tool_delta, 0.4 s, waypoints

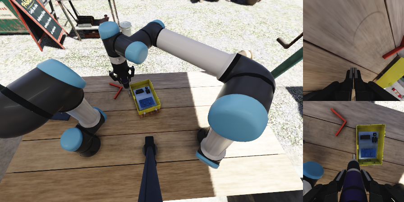R -155 514 436, 1 100 0, 95 0 30, 44. L -509 761 399, 52 85 1, 59 -37 71, 1. Camera 847, 0 87 50, 100 0 0

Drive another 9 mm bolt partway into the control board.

R518442492501500500491 L449572535480464490499
